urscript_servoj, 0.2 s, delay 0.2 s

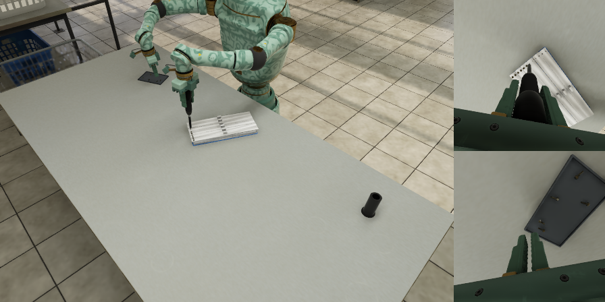R joints 96 51 -91 96 -121 103 33, 519 -271 67, -11 6 -99, -36 -93 -1, 8. L joints 103 23 -78 59 127 -125 -1, 651 195 185, 0 0 -100, -99 -17 0, 34. Torso joints 223. Base. Camera 1275 1115 965, -48 -53 -70, -73 68 -1
servoj([1.6736, 0.8904, -1.5967, 1.6762, -2.1129, 1.8049, 0.5840]) # right
rq_move(237) # right
servoj([1.8038, 0.3981, -1.3601, 1.0299, 2.2195, -2.1749, -0.0179]) # left
rq_move(175) # left
set_torso([0.223])
set_base([0.000, 0.000, 0.0000])

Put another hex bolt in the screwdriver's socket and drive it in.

servoj([1.5583, 1.0157, -1.4647, 1.6860, -2.0638, 1.7552, 1.0751]) # right
rq_move(234) # right
servoj([1.8054, 0.3989, -1.3602, 1.0318, 2.2214, -2.1759, -0.0158]) # left
rq_move(198) # left
